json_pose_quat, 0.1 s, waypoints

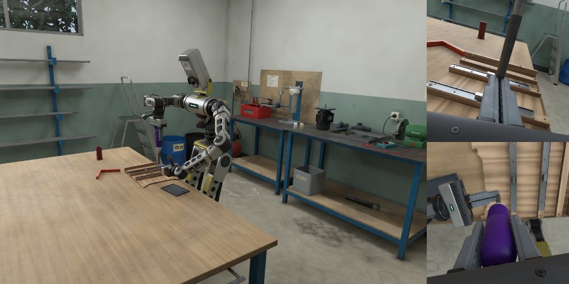R 422 100 272, 1 0 -100, 18 -98 1, 33. L 418 107 96, 16 -99 -6, -99 -16 0, 2. Base. Camera 1187 1719 708, -57 -78 -25, -81 58 3
{"right": {"position": [0.422, 0.100, 0.272], "rotation": [0.003, 0.996, 0.088, 0.006], "gripper": 0.033}, "left": {"position": [0.418, 0.107, 0.096], "rotation": [0.445, 0.554, -0.472, 0.522], "gripper": 0.002}, "base": [0.000, 0.000, 0.000]}

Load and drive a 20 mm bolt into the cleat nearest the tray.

{"right": {"position": [0.421, 0.100, 0.277], "rotation": [0.000, 0.996, 0.088, 0.010], "gripper": 0.024}, "left": {"position": [0.419, 0.107, 0.097], "rotation": [0.446, 0.552, -0.471, 0.523], "gripper": 0.003}}
